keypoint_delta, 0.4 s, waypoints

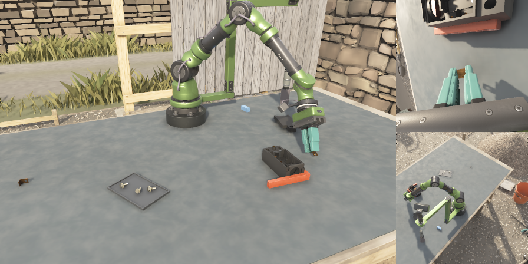R 353 450 827, 2 78 -62, -41 57 71, 14. Camera 493, 0 43 90, 100 1 0

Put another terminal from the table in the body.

R506515514475479484470456453
